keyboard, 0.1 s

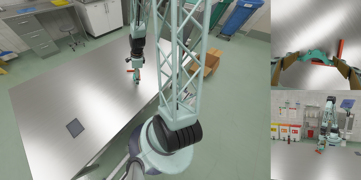R 11 633 572, 0 100 1, -5 -1 100, 149. Base. Head -30 56. Camera 666, 0 83 56, 100 0 0

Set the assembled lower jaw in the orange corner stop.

> d1 f2 x9
